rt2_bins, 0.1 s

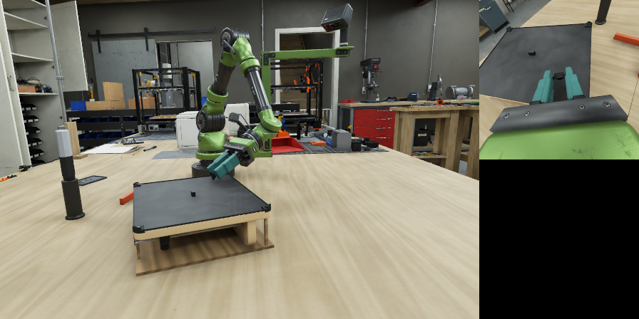R 367 55 110, 53 -70 -47, -80 -60 0, 27. Camera 1141 149 301, -98 -4 -20, -3 100 -3

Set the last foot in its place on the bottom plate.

0 128 128 127 127 128 128 190
